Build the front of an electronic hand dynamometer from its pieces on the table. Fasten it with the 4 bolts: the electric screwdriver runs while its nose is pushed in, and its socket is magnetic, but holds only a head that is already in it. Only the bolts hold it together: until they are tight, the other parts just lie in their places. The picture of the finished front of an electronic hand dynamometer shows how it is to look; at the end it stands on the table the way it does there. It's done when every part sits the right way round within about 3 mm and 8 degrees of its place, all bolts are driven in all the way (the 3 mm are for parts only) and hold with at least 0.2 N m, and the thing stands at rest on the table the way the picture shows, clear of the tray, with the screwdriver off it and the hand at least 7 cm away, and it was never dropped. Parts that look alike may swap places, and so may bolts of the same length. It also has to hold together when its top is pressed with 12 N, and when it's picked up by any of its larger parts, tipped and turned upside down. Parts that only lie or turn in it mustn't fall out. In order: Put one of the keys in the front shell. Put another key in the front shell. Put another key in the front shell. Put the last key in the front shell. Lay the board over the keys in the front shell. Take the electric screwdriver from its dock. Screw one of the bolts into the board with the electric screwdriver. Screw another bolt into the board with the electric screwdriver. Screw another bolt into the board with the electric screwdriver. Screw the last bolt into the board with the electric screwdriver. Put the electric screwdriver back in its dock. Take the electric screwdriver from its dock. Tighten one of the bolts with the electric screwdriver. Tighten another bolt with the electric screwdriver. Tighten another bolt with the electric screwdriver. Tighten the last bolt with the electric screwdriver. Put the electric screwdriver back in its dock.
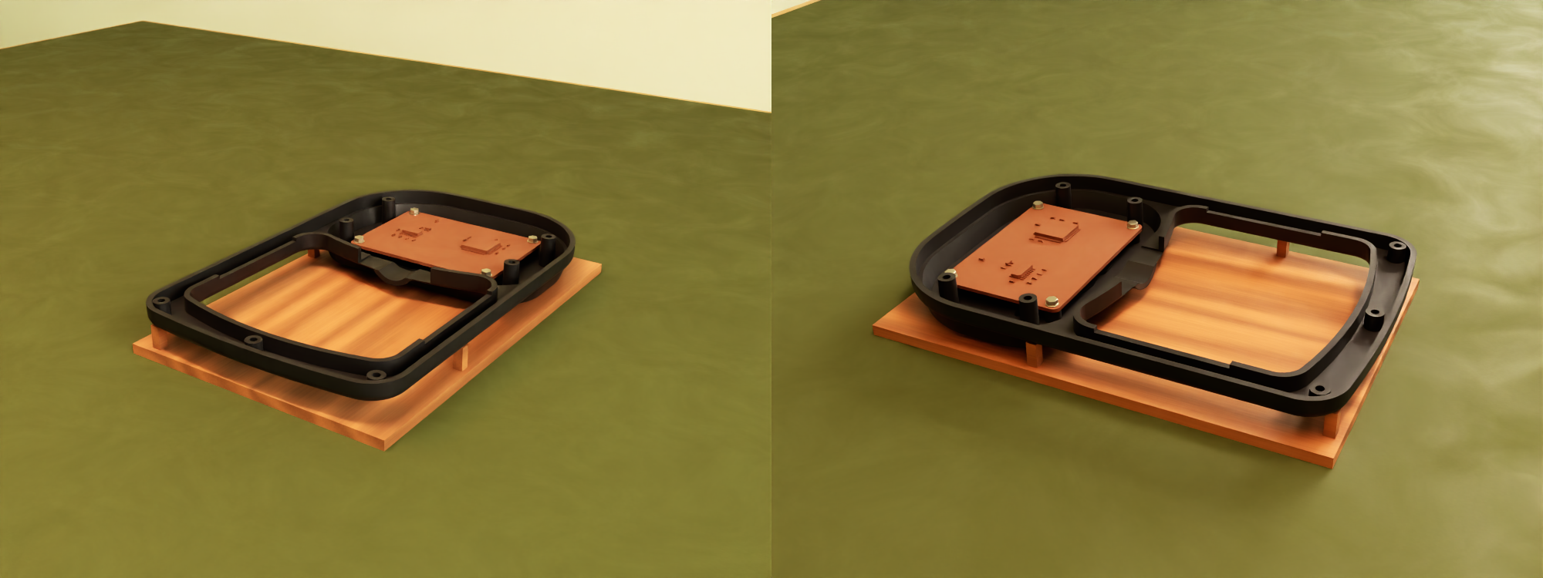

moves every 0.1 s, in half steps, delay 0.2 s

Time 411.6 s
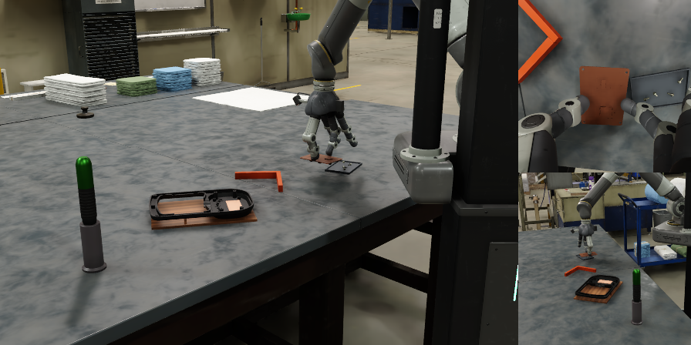C517 R541617670499600499567501574046t500465676i530618663m500534678r470618663e577482606

R450498449500512500500
R452500449500514500500
R454502449500514500500
R452502447500512500500
R452500447500512500500
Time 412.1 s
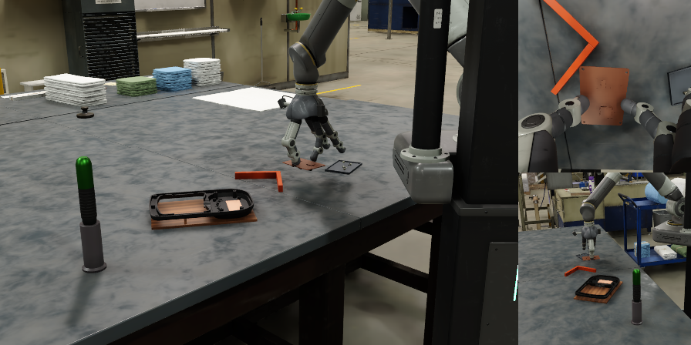C517 R527617655499600500576501565046t500465676i530618663m500534678r470618663e571480598

R452498447500514500500
R454498449500514500500
R454500449500512500500
R454500449500512500500
R452500447500514500500
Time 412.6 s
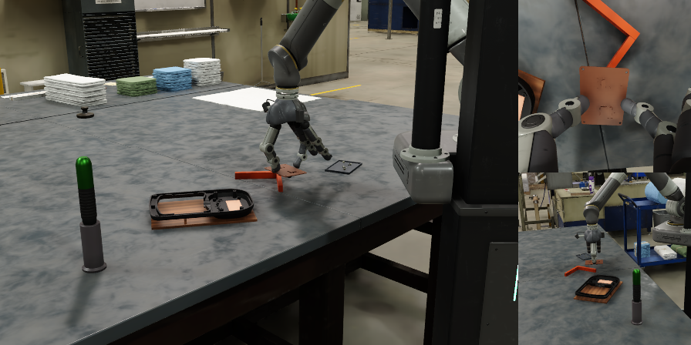C517 R514616641499600500584500554046t500465676i530618663m500534678r470618663e564479589

R452500447500514500500
R452500447500514500500
R452498449500512500500
R452496449500512500500
R454500449500514500500
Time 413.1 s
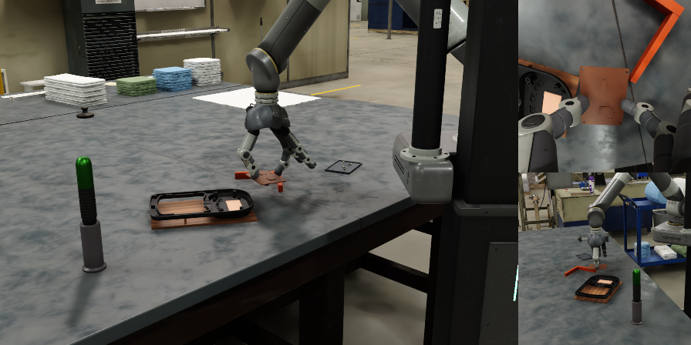C517 R500617626500600500591500542046t500465676i530618663m500534678r470618663e558480581

R454504447500514500500
R454506447500512500500
R453506451500512500500
R458506458500512500500
R466508464500510500500
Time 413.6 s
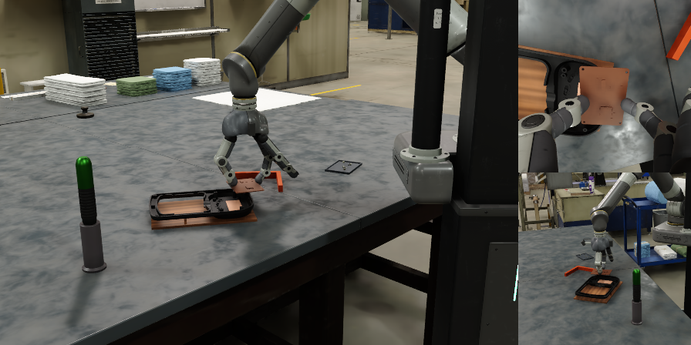C517 R487617612500600501595499530046t500465676i530618663m500534678r470618663e551483572

R471506469500508502500
R476504473500506502500
R483504479500506500500
R487504486
R492502492
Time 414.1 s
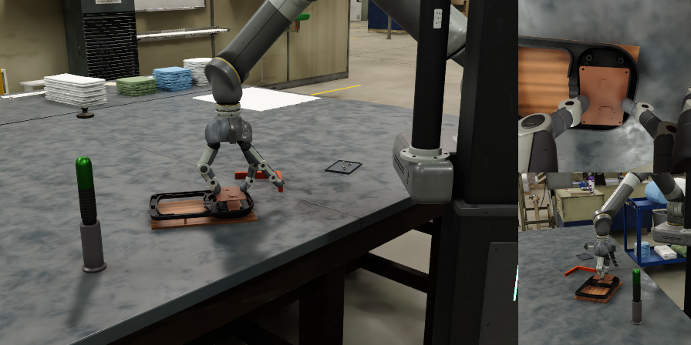C517 R478619603501600501598499522046t500465676i530618663m500534678r470618663e546487566

hold
hold
R502500502
hold
hold
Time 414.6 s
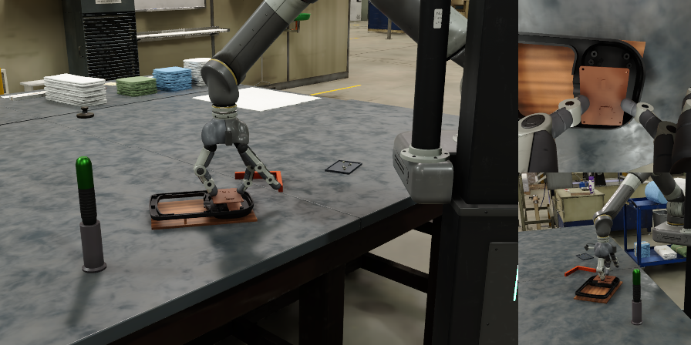C517 R477620601501600501598499521046t500465676i530618663m500534678r470618663e545488565

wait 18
R500500500500502500500
R502502502
R505504505
R506506507
R505506505500502500500
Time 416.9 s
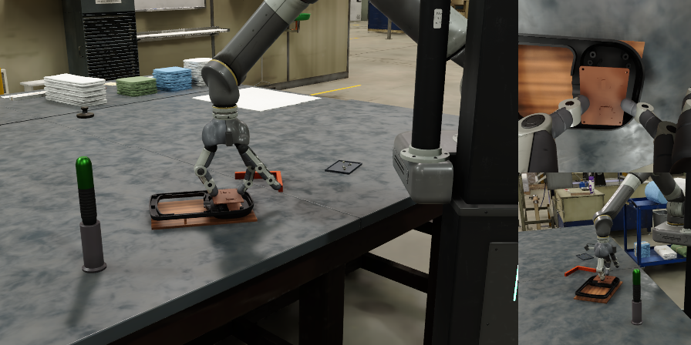C517 R477620602501600501598499520046t500465676i530618663m500534678r470618663e545488565

R505508505
R503508503
R502508502
R500506500
R500508500
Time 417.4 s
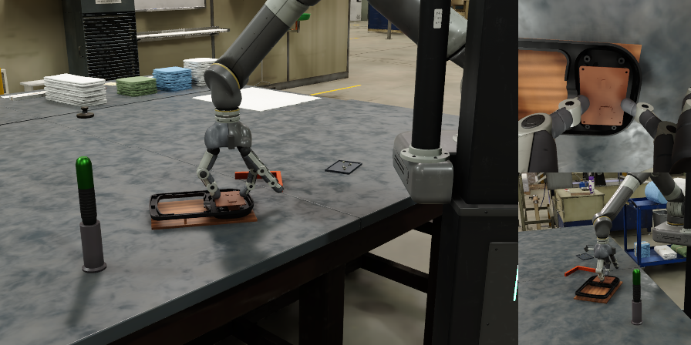C517 R478623603501600501598499519046t500465676i530618663m500534678r470618663e544489566

R500508500
R500506500
hold
hold
hold
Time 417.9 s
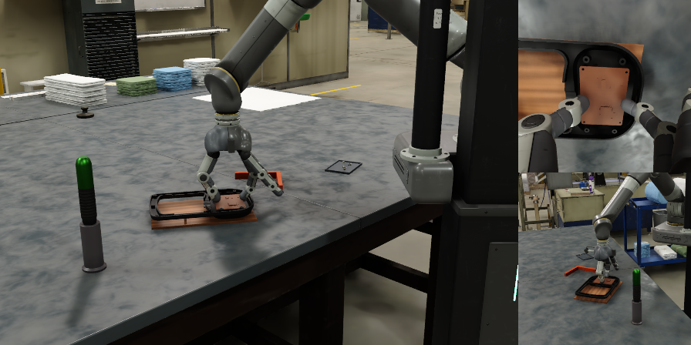C517 R478625603501600501598499519046t500465676i530618663m500534678r470618663e543490567

hold
hold
hold
R500500502
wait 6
R502502500
R500504500
hold
R500500500
hold
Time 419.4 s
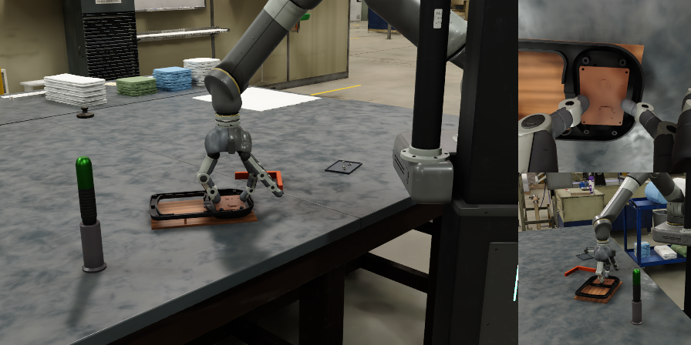C517 R478625604501600501598499519046t500465676i530618663m500534678r470618663e543490567

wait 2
Ri500504497r500504497
Rt500501500i500505496m500498500r500505496
Rt500496500i500505496m500502500r500505496
R500498500t500495500i500505496m500503500r500505496
R498498498t500495500
R498496498
R500494498i500502498r500502498
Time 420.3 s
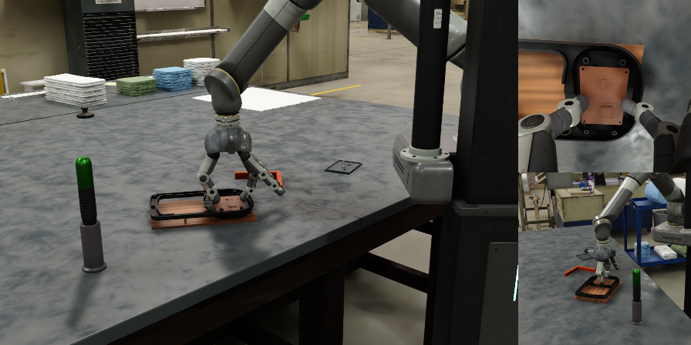C517 R478625604501600501598499519049t500463676i530623659m500535678r470623659e543490567

R502494500
R502492500
R500488500
R500480500
R500472500
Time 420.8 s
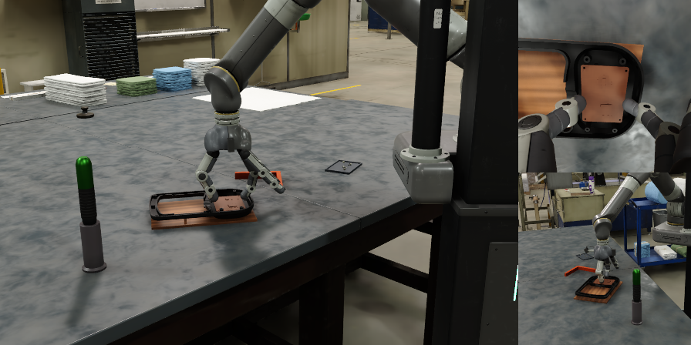C517 R478623603501600501598499519053t500461676i530623659m500537678r470623659e544489566

R500466500
R500466500
R500468500
R500476500
R500486500
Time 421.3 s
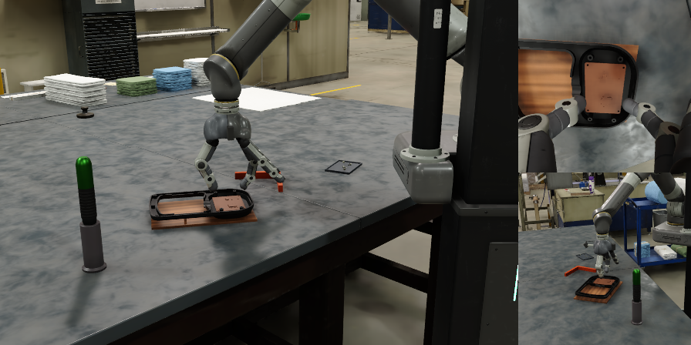C517 R478616603501600501598499519054t500460676i530623659m500537678r470623659e547486565

R500494500
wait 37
Rt500499500m500501500
Rt500491503i500497502m500509502r500497502
Rt500473505i500486510m500521504r500486510
Rt500455502i500476515m500541502r500476515
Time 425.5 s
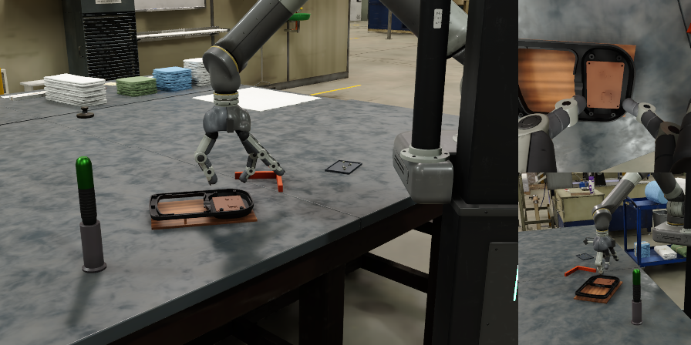C517 R478613603501600501598499519054t500460676i530623659m500537678r470623659e548485565

Rt500455498i500480512m500540499r500480512
hold
Ri500490504m500516497r500490504
Rt500493498m500509498
hold
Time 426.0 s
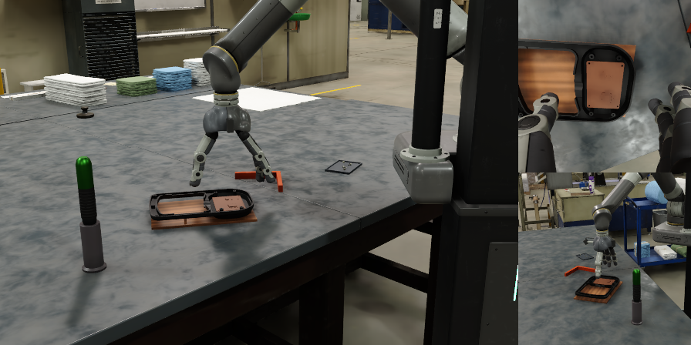C517 R478613603501600501598499519145t500414678i530598676m500582680r470598676e548485565

Rt500499499
hold
R502490500
R502478502
R502460500
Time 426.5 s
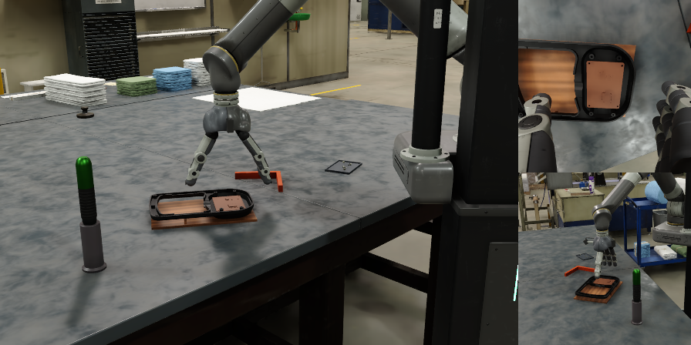C517 R478613603501600501598499519152t500408677i530591678m500591678r470591678e548485565

R502446500
R500430500
R498416500
R498410498
R502414498502498500500
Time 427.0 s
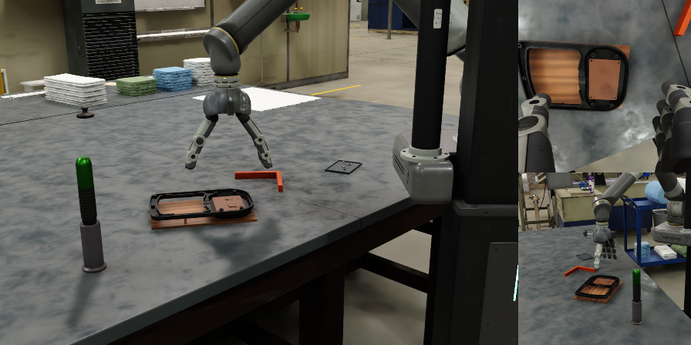C517 R478600603500600501598499519152t500408676i530591678m500591678r470591678e553480563

R507426496504492499500
R513436495504488501500
R519448494506484501500
R523460491511478502500
R524472489513474503500
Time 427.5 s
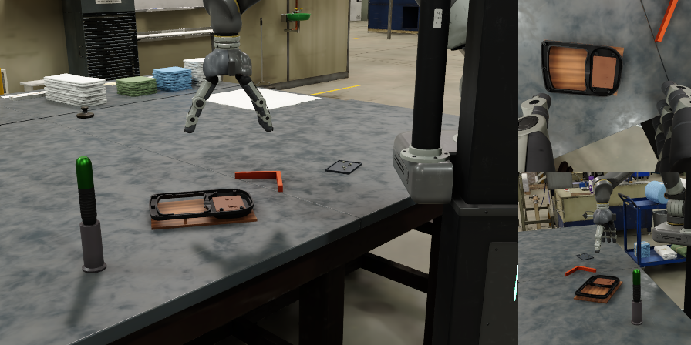C517 R479578603499600504597500524152t500408676i530591678m500591678r470591678e563472561

R530478487513472505500
R534482488513470505500
R534484486513470505500
R532484487512470508500
R532482489512472508500
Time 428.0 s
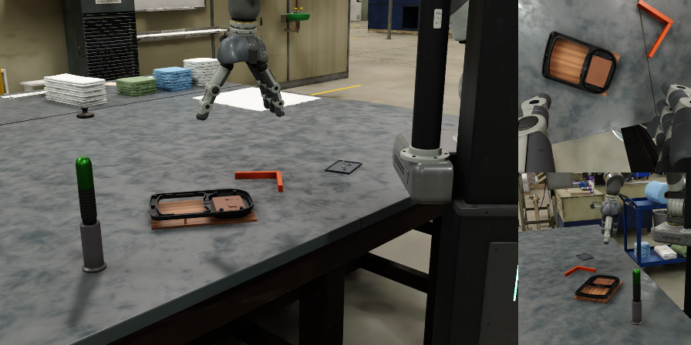C517 R487570600493599514588499548152t500408676i530591678m500591678r470591678e577464557

R534482488512472508500
R534482488512470510500
R532482489510470510500
R532482489508472510500
R528486490508474510500
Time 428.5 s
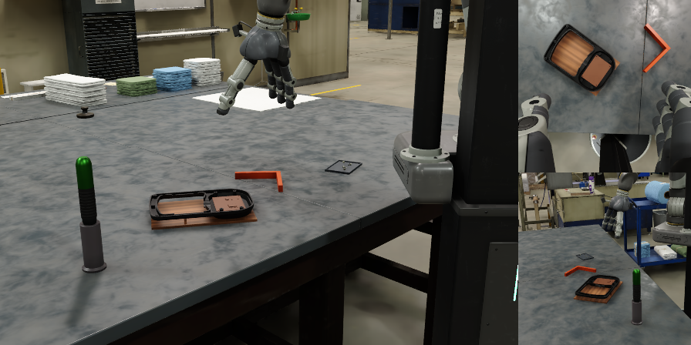C517 R496565597479595522570499571152t500408676i530591678m500591678r470591678e596458555

R525488493506478509500
R520490496504482507500
R514492497503488505500
R509494496502494502500
hold
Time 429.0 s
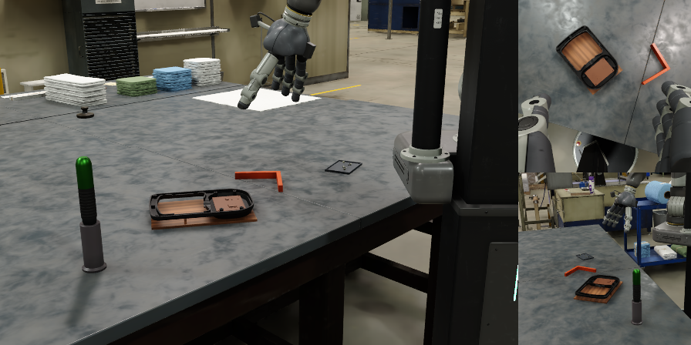C517 R502561594465591522552499586152t500408676i530591678m500591678r470591678e613456556

R500500500500500500500
hold
hold
B500500501
R497500497500498500500 B497500507
R493500487500496500500 B494500518
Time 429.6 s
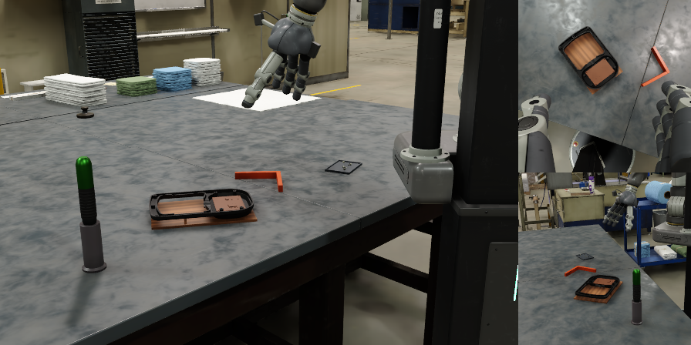C517 R504560594463590522549498587152t500408676i530591678m500591678r470591678e616456556

R487498470500494500500 B490500530
R484498463500492500500 B486499541
R486500462500490500500 B483499550
R488500464500490500500 B480499557
R493500469500492500500 B478499564
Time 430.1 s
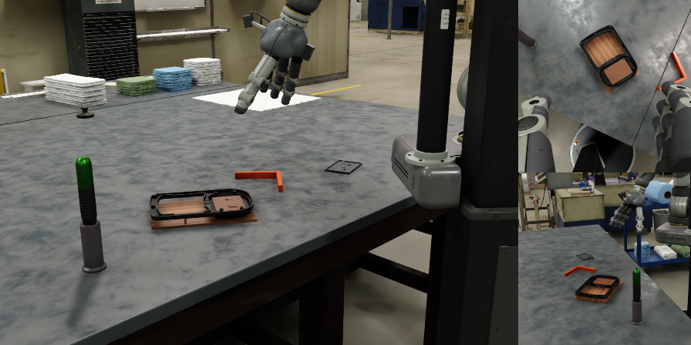C517 R497560575461590517537499593152t500408676i530591678m500591678r470591678e613456551

R495500468500494500500 B476498570
R496500472500494500500 B475498575
R500500480 B474498575
R502498489500498502500 B474498575
B474498575
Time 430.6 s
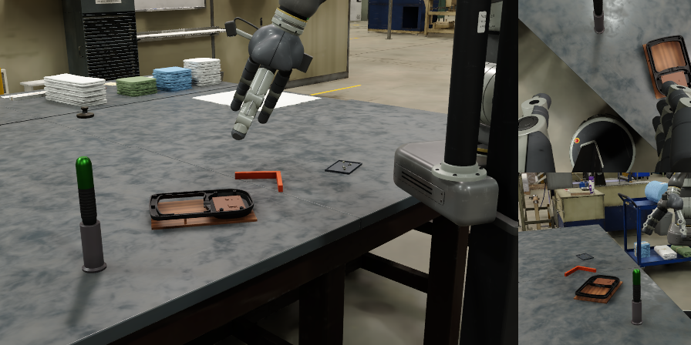C517 R492560522458591503505498600152t500408676i530591678m500591678r470591678e609456536

B475498572
R500500508 B477498567
R498500517500502500500 B479499561
R494500522498506498500 B481499552
R493500526498506498500 B484499545
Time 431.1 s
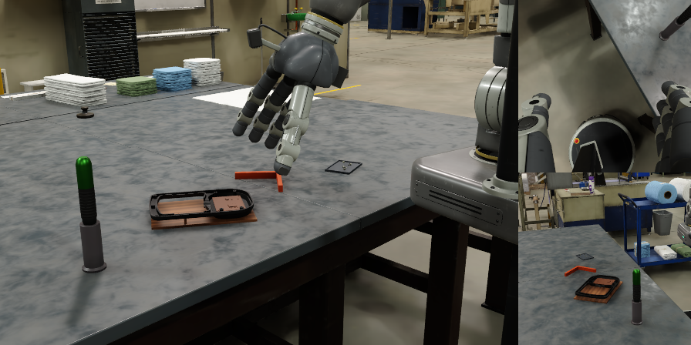C517 R503560472458590491476498597152t500408676i530591678m500591678r470591678e612456521

R492500528500506500500 B488499536
R489500533500508500500 B492499525
R485500536500508500500 B496499514
R486500538500508500500 B502500505
R487500536500508500500 B514500500
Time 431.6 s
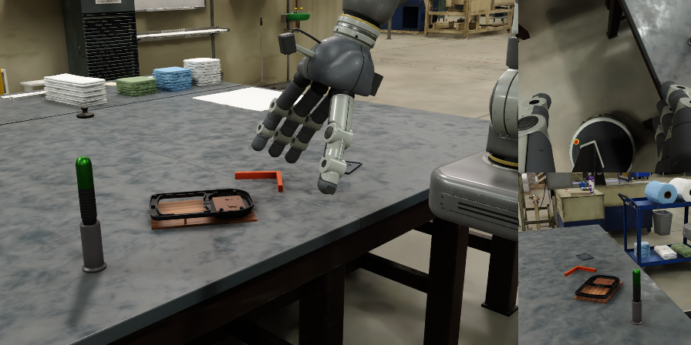C517 R512560455459590487467499594152t500408676i530591678m500591678r470591678e615456514

R489500527500506500500 B529500500
R491500516500504500500 B543500502
B551500503
B553500502
B550500502
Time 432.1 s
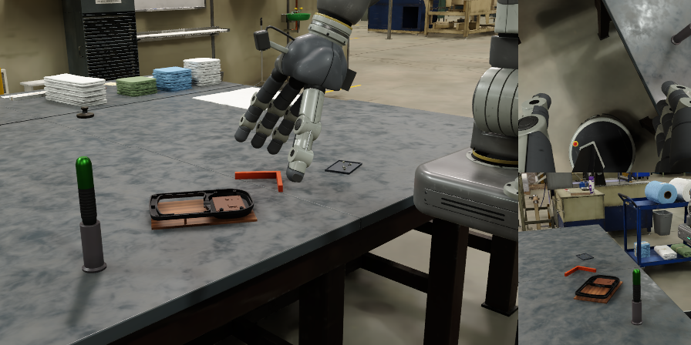C517 R502560470458590489472498596152t500408676i530591678m500591678r470591678e608456523

B542500501
R500500500 B528500501
B512500500
R503498497
R502498502
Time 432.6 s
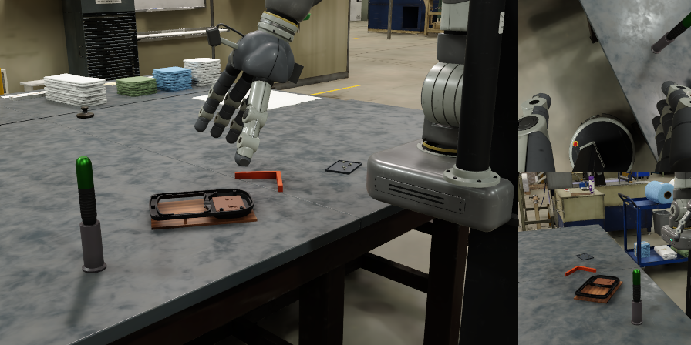C517 R485560488459590489472499596152t500408676i530591678m500591678r470591678e592456541

R499500506500502500500
hold
hold
R500500498
R500500498
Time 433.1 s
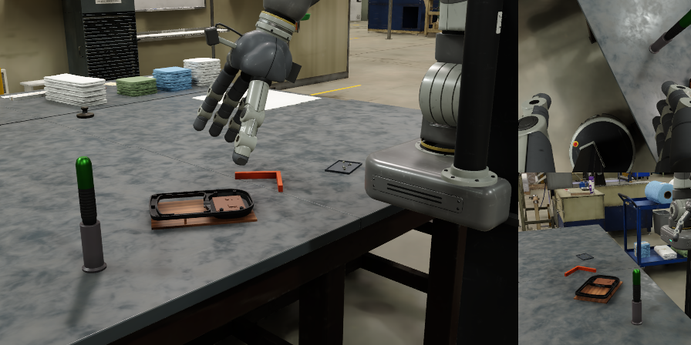C517 R485560489459590489472499596152t500408676i530591678m500591678r470591678e591456541

hold
hold
hold
hold
hold
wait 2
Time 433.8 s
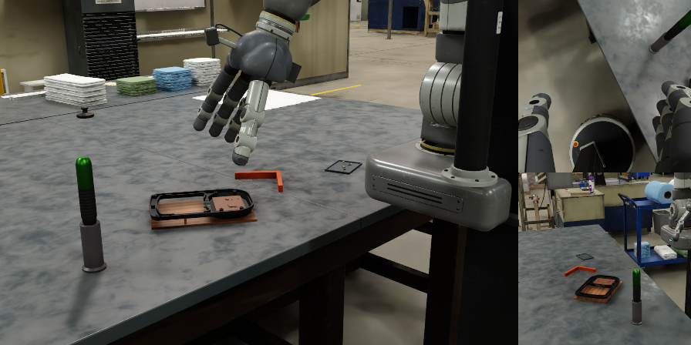C517 R485560488459590490473499596152t500408676i530591678m500591678r470591678e591456541

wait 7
Rt500502500i500498500m500498500r500498500
R493504504500498502500t500510500i500490500m500490500r500490500
R482510510499496504500t500512500i500489500m500488500r500489500
R467516517497494507500t500511499i500490499m500489499r500490499
R454518522496492511500t500508499i500490499m500490499r500490499
R448522526495490513500t500507500i500489500m500489500r500489500
R445522530495488513500t500506500i500488500m500488500r500488500
R446520532495488513500t500507500i500488500m500488500r500488500
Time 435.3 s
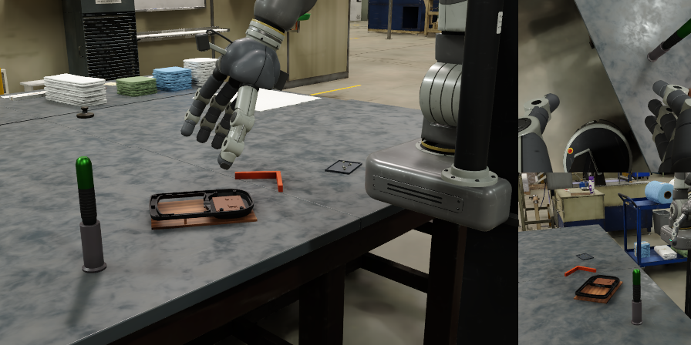C517 R478563492454588486468498595131t500421676i530576678m500576678r470576678e588456539

R451518531494490511500t500507500i500489500m500488500r500489500
R462516531494492511500t500508500i500488500m500488500r500488500
R466514530496494511500t500508500i500488500m500488500r500488500
R468514530496492509500t500509500i500488500m500488500r500488500
R469516529496492509500t500510500i500495500m500495500r500495500e470504504
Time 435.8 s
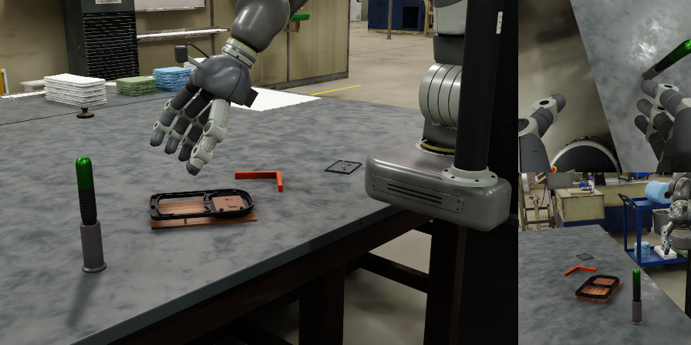C517 R464569500447582477459499591105t500430676i530559678m500558678r470559678e581457535

R472516531494492510500t500511500i500495500m500495500r500495500
R473516535494492511500t500511500i500496500m500497500r500496500
R472516533494492511500t500511500e467508519
R476516530494492510500t500499500i500499500m500499500r500499500
R477516538492492512500t500506499i500495499m500495499r500495499
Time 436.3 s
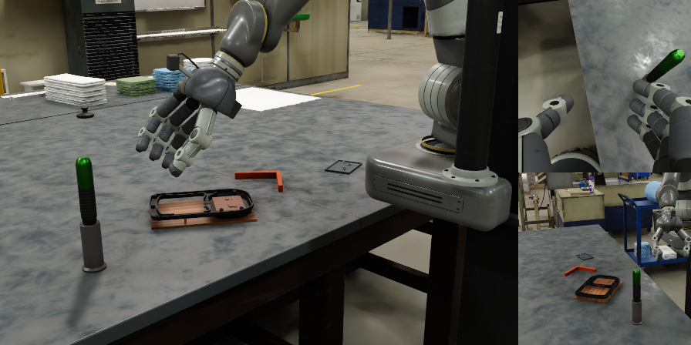C517 R455574509442575469452498588079t500445676i530547678m500547678r470547678e571459537

R478518540493492514500t500514498i500491499m500491499r500491499
R478518542493492514500t500518498i500490499m500490499r500490499
R480522547489490517500t500502500i500503501m500503501r500503501
R478528558484488522500i500506501r500506501
R485532563481488525500
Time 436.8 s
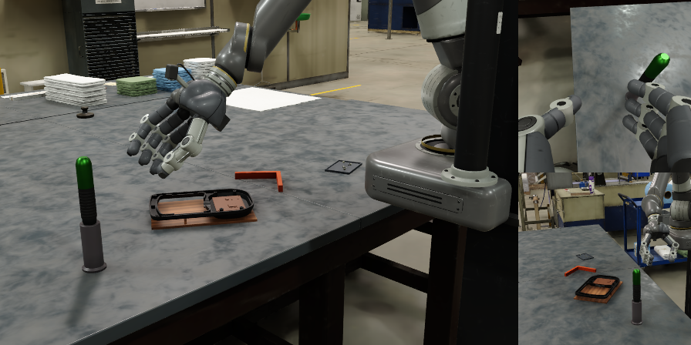C517 R449579519437566460445499584056t500459675i530538677m500538677r470538677e559462542

R496534558481488527500
R501534553479488527500
R498534549479488525500
R494534548477488525500
R491532545477488525500
